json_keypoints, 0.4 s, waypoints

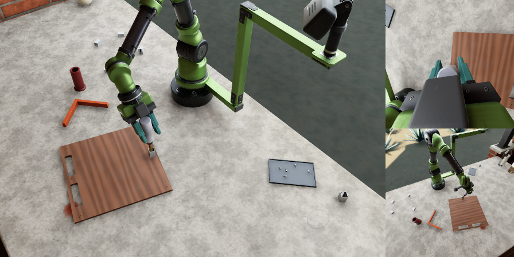R 320 206 158, -10 43 -90, 99 -1 -12, 39. Camera 659 857 970, -41 -54 -74, -79 61 0
{"arm": {"points": [332.2, 155.1, 265.3, 290.7, 206.7, 161.0, 349.4, 206.0, 154.0]}}

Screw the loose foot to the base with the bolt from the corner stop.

{"arm": {"points": [349.5, 178.1, 264.4, 320.6, 221.1, 155.7, 341.2, 220.4, 152.0]}}
